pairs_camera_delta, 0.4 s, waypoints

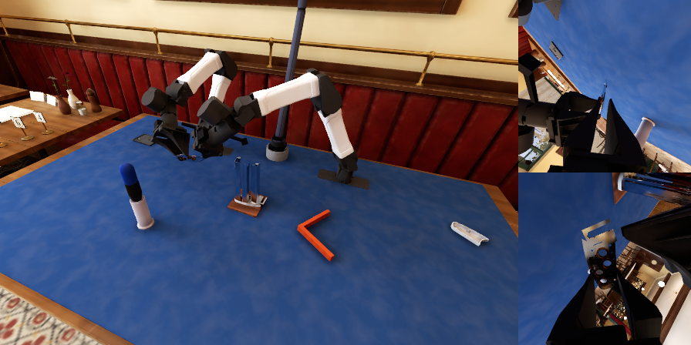R -262 -59 815, 19 92 -34, 67 -37 -64, 38. L -187 -63 822, -74 38 56, 20 91 -35, 14. Camera 560, 4 -81 -58

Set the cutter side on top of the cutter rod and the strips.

R: position x=+0 y=+0 z=+0 rotation rx=+0.1 ry=+0.1 rz=+0.0 grip=-3 | L: position x=-11 y=+6 z=+10 rotation rx=+0.1 ry=+0.1 rz=+0.1
